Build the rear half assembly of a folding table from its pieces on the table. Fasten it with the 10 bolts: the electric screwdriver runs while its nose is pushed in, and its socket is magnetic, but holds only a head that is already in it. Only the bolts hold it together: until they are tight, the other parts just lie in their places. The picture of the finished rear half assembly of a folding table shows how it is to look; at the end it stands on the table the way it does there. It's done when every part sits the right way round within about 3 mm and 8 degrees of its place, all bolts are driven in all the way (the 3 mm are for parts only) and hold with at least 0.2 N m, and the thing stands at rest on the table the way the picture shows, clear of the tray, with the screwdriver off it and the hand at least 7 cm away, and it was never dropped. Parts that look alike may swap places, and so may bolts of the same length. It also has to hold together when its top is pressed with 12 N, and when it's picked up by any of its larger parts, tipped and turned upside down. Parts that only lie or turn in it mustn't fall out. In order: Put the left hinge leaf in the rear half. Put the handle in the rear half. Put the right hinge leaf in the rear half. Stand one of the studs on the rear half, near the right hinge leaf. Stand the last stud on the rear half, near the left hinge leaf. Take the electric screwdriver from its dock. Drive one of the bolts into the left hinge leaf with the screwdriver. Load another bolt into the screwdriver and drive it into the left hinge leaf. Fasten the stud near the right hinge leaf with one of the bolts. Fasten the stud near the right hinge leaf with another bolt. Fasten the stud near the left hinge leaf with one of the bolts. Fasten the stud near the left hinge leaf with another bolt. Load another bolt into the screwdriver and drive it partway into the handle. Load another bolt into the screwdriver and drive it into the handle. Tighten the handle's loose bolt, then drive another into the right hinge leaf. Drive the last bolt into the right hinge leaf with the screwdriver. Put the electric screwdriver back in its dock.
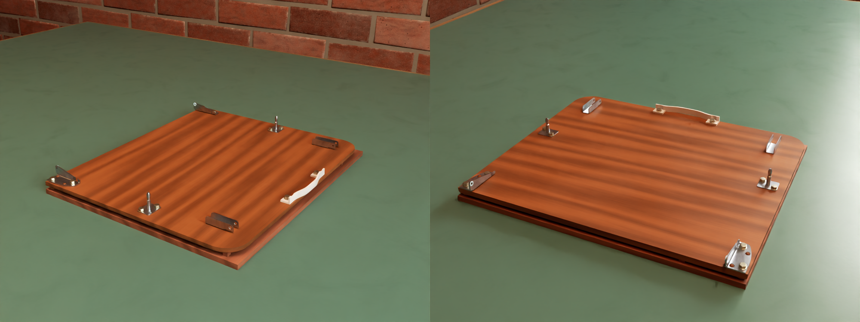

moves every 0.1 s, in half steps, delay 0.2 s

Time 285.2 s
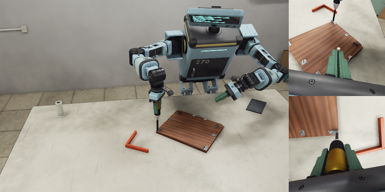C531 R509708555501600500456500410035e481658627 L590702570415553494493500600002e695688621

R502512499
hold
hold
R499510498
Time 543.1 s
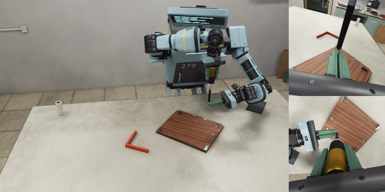C531 R577660553501600500411501455035e506622578 L577698553403524492492500600002e674712615

R502498499498410501500
R503498501498426501500
R501500502500448500500e501504497
R500500500500482500500
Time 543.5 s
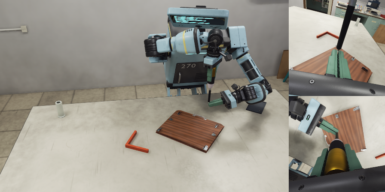C531 R577660553501600500455501411035e506625577 L577698553403524492492500600002e674712615

R500500500500512500500
R500500500500518500500
hold
hold
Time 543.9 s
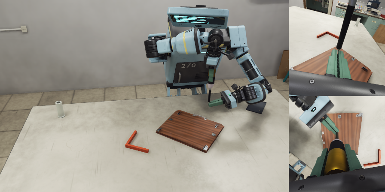C531 R577660553501600500457501410035e506624577 L577698553403524492492500600002e674712615

hold
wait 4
L500498500
R500500500500506500500 L502496499
R500498500500534500500
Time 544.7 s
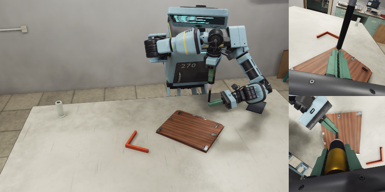C531 R577660553501600500456501410035e506624577 L577698553403524492492500600002e674712615

R498500501500566500500
R498500501500584500500e497482508
R498498501501590502500
R500498500501592502500
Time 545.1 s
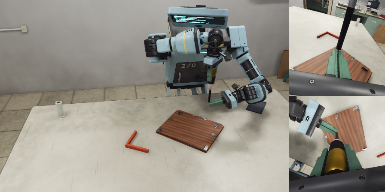C531 R577660553502600500423501436035e505622578 L577698553403524492492500600001e674712615

R498498501500588500500e499482509
R498498501500572500500
R499498503500550500500
R501498502501516502500
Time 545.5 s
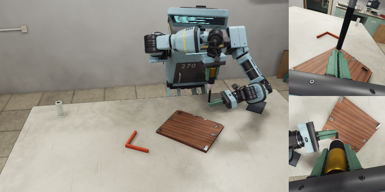C531 R577660553501600500400501494035e505619579 L577698553403524492492500600001e674712615

R500500500501486502500
R500500500500482500500
hold
hold
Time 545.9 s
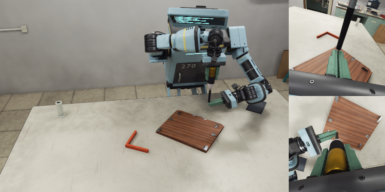C531 R577660553501600499400501495035e505619579 L578698553403524492492500600001e674712615

hold
hold
hold
hold
hold
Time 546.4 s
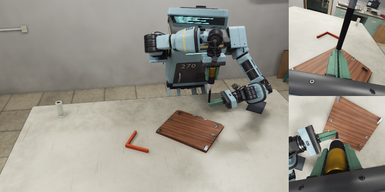C531 R577660553501600499400501495035e505620579 L578698553403524492492500600001e674712615

hold
hold
hold
hold
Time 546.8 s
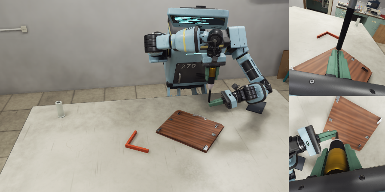C531 R577660553501600499400501495035e505620579 L578698553403524492492500600001e674712615

hold
L500502500500500500514
L500502500500500500510
hold
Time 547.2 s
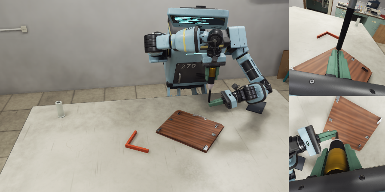C531 R577660553501600499400501495035e505620579 L578698553403524492492500600011e674712615

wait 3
R499494498500498500500 L509500501
R499490492500492500500 L527498503
R500502478500480500500 L550502509499502496500
R500532461500462500500e508522488 L575508523497502486500
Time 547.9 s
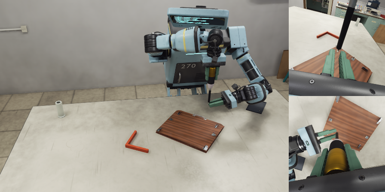C531 R577659552501600499400501492035e506619579 L580698553403524492492500600011e676712616

R499558447500450500500 L589518537497502475500
R496568439498444501500 L591530548495504465500
R493570436498442501500 L590540556495506459500
R491566433498442501500 L591538557494506457500
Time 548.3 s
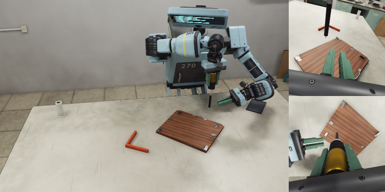C531 R576670541501600500409501459035e508627575 L598702560409540493494504600011e690706624

R491564433501442502500e525540488 L594538556494506455500
R496562433500442500500 L600536554494508457500e559446548
R498562439498446501500e534538493 L601536551496508456500
R494570451499454503500 L599542552498508456500
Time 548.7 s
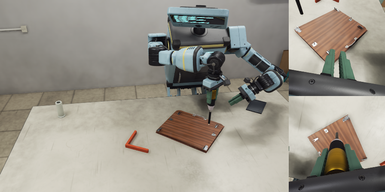C531 R575682528501600500431501427035e513637573 L616709571423564493500510600011e705694635

R497550465497468499500 L600536547496510456503
R499548485500484500500 L599544552499510458500
R500524496 L600538549499510458496
R500510500 L601534551501512457500
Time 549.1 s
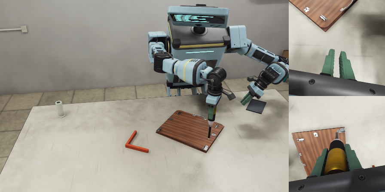C531 R574698519500600500456500410035e518645572 L641719583450587496511511599014e714681646

L599532552501512457500
L597532551501510457500
L589536547501510459500
L578544541502510465500
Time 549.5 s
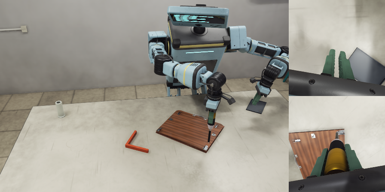C531 R574699519500600500456500410035e518646571 L660725593477597498521506598010e719669657

L558546529501506476500
L528542517501502487500
L507530508
L499516503
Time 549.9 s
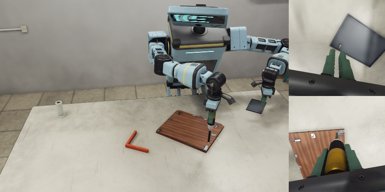C531 R574699519500600500456500410035e518646571 L675735601499600500527500596010e720664661

hold
hold
hold
hold
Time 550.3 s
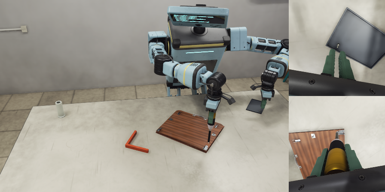C531 R574699519500600500456500410035e518646571 L675738601500600500527500596010e720665661

hold
hold
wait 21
R496502501 L493504503
R490510506 L479514506500498500500
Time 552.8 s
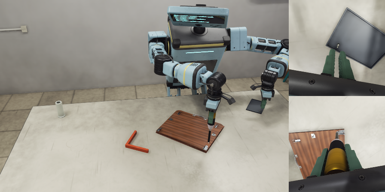C531 R574699519500600500456500410035e518646571 L675738601500600500527500596010e720665661

R490518506 L475520507
R494522502 L481522507499498498500
R501518502 L493520503
L496516501
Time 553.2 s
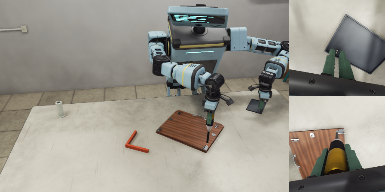C531 R572702519500600499456500410035e515648571 L671741602500600500526500597010e719669660

R500498500 L498514501
L499512503
R500498500 L501508502
hold
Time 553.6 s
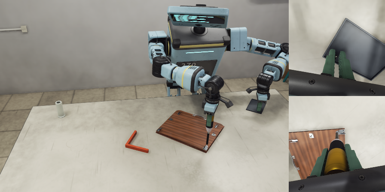C531 R572704519500600500456500410035e515649571 L670744603501600500525500597010e719671660

hold
L498500501500500500490
hold
hold
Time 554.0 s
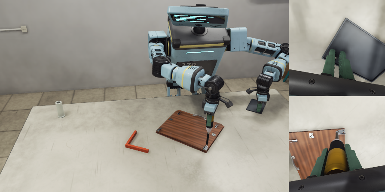C531 R572704519500600500456500410035e515649571 L670745603501600500525500597007e719672660

hold
L498498501
L492496507
L484496515
L485500516
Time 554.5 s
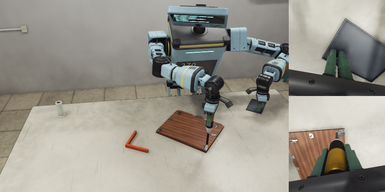C531 R572704519500600500456500410035e515649571 L670745603501600500525500597006e719672660

L488502513500500500515
L492502507501500502505
hold
L501500502500500500500
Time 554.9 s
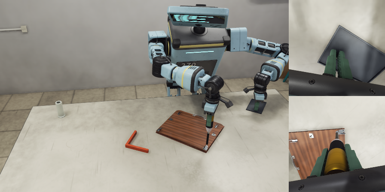C531 R572704519500600500456500410035e515649571 L667745606501600500525500597016e719672660

L501498502
L498488501
L502478499
L516474496500500500503
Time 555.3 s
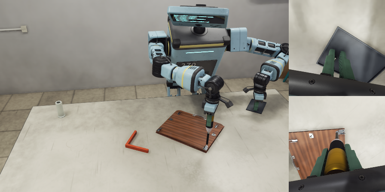C531 R572704519500600500456500410035e515649571 L667745606500600500525500597011e719671660

L525474493
L526480494500500500495
L520486497
hold
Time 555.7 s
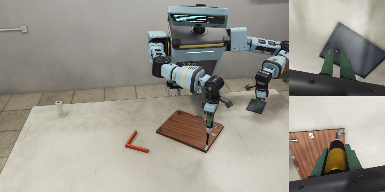C531 R572704519500600500456500410035e515649571 L670739605500600500525500597012e720665662

L502498499
hold
hold
hold
hold
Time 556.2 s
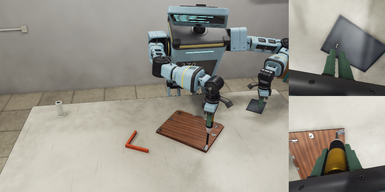C531 R572704519500600500456500410035e515649571 L672738605500600500525500597008e720664662

hold
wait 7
R500500500
R500502500
R498504501
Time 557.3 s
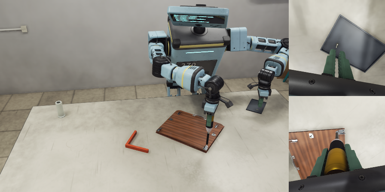C531 R572704519500600500456500410035e515649571 L672738605500600500525500597008e720664662

R498504501
R500504500
R500502500
R500502500
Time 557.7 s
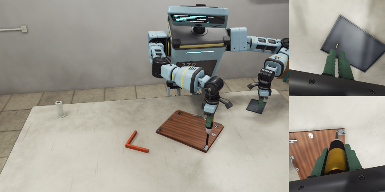C531 R572705519500600500456500410035e515649571 L672738605500600500525500597008e720664662

R498504501
R498504501
R500504500
R500504500
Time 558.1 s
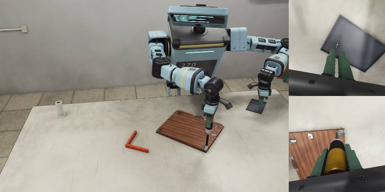C531 R572706519500600500456500410035e514650571 L672738605500600500525500597008e720664662

hold
hold
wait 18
L500506500
R500506500 L502518499
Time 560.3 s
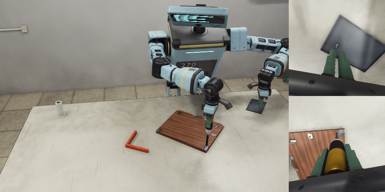C531 R572707519500600499456500410035e515650571 L672738605500600500525500597008e720664662

R500508500 L502528499500502500500
R500512500 L504528499
R500512500 L503522497500502500500
R500512500 L499514498
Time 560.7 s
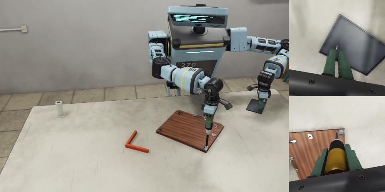C531 R572707519500600499456500410035e515650571 L673743605500600500526500596008e720666662

L497510499
L499508498
L502506499
L502504499
